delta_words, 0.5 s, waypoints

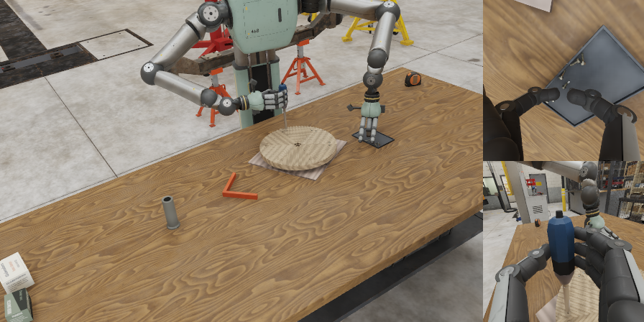R 76 829 1779, 97 0 23, 23 -1 -97, 25, tips 0 -23 145, 23 20 147, 0 19 146, -23 19 146. L 419 1014 1701, -6 98 -21, 35 22 91, 8, tips 0 14 129, 23 -102 129, 0 -12 131, -23 -102 129. Base. Camera 1801, -6 53 84, 99 11 0

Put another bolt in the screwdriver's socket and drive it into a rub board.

R left 1 down 7 away 1 close 15t500531486i500483493m500481493r500481493 L right 0 open 1t500501501i500500500m500500500r500500500 B500500500
